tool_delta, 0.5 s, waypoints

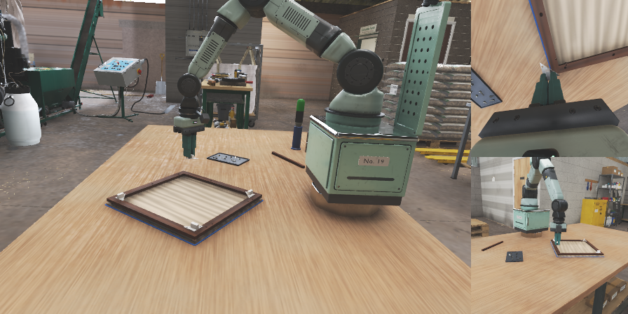R -139 310 1037, 0 100 0, -64 0 -77, 7. Camera 396, 2 29 96, 100 -5 0

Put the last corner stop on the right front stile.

R494530536499500489493
